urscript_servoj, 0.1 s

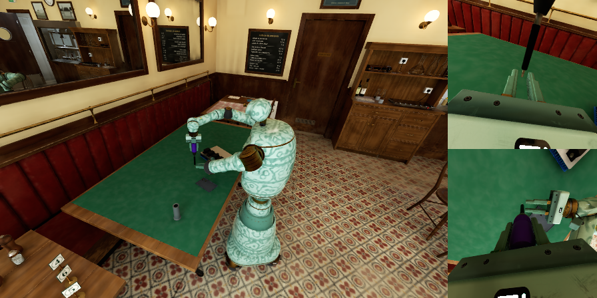R joints 107 3 -106 64 -104 97 -91, 550 -1 250, 0 0 -100, -87 -50 0, 37. L joints 66 -6 -120 73 37 -131 -8, 526 -5 99, 96 25 -10, 26 -97 0, 20. Torso joints 329. Base. Camera -81 1052 996, 30 -80 -52, -93 -37 4
servoj([1.8744, 0.0503, -1.8444, 1.1151, -1.8090, 1.6976, -1.5920]) # right
rq_move(170) # right
servoj([1.1565, -0.1058, -2.0943, 1.2807, 0.6435, -2.2939, -0.1437]) # left
rq_move(209) # left
set_torso([0.329])
set_base([0.000, 0.000, 0.0000])

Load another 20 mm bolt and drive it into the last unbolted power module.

servoj([1.8826, 0.0885, -1.8457, 1.1513, -1.8086, 1.6950, -1.5939]) # right
rq_move(192) # right
servoj([1.1269, -0.0827, -2.0351, 1.3558, 0.6655, -2.3388, -0.1267]) # left
rq_move(220) # left
set_base([0.000, 0.000, -0.0001])
